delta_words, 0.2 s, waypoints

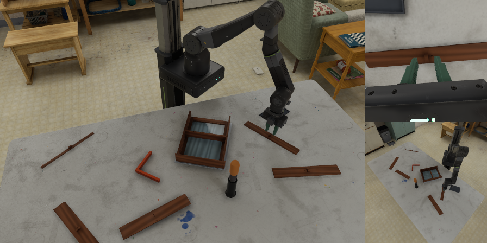R 418 1127 1031, -1 100 0, 73 1 -69, 32. Base. Camera 1172, -2 71 70, 100 3 0

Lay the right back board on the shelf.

R left 1 down 20 near 2 tipaway 0 B500500500
